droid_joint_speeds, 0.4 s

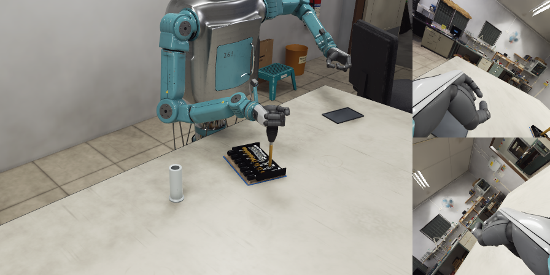R joints 16 17 -18 111 -46 -35 149, 607 -209 216, 86 50 7, 50 -87 2, 0, tips 36 63 103, 20 34 72, 5 33 71. L joints -68 74 46 127 30 10 115, 420 304 200, 32 -90 -30, -94 -34 2, 3, tips 17 -34 107, 18 -60 108, 7 -43 74. Torso joints 260. Base. Camera 1350 -1232 823, -65 58 -48, 67 75 0

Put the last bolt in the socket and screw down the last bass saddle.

[-0.01, -0.03, 0.01, -0.04, -0.05, 0.04, 0.03, 1.00, 0.000, 0.000, 0.000, 0.000, 0.000, 0.000, 0.003, 0.002, 0.000, 0.01, 0.00, -0.01, 0.00, 0.00, 0.00, 0.00, 0.97, 0.000, 0.000, 0.000, 0.000, 0.000, 0.000, 0.000, 0.000, 0.000, 0.000, 0.000, 0.000, 0.000]
